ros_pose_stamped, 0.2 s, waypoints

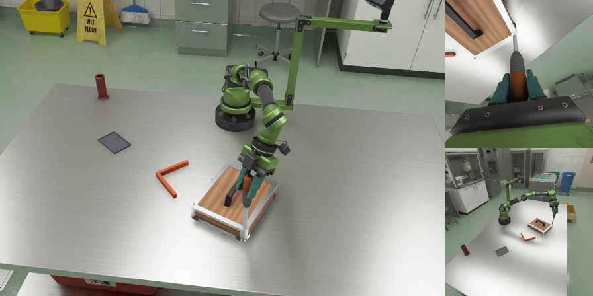R 632 77 225, 31 -26 -91, 64 77 0, 33. Camera 1494 81 1092, -76 -7 -64, -11 99 3
pose: {position: {x: 0.6317, y: 0.0767, z: 0.2248}, orientation: {x: 0.332, y: 0.920, z: -0.071, w: 0.196}}
gripper: {position: 0.0330}

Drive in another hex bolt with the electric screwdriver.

pose: {position: {x: 0.6323, y: 0.0775, z: 0.2186}, orientation: {x: 0.332, y: 0.920, z: -0.070, w: 0.194}}
gripper: {position: 0.0231}
